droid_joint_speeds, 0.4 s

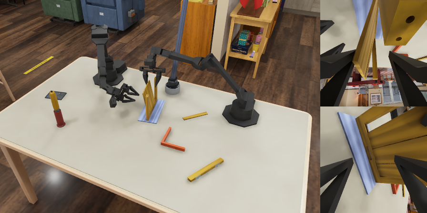R joints 31 17 121 76 67 -25, 275 -125 845, -39 81 -43, 13 51 85, 65. L joints 85 45 38 -36 103 89, 219 -45 926, 57 18 -80, -20 98 8, 48. Camera 1441 582 1843, -71 -33 -62, -43 90 0

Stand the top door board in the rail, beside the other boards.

[0.00, 0.00, 0.00, 0.00, 0.00, 0.00, 0.02, 0.00, -0.02, -0.02, -0.01, 0.00, 0.00, 0.27]
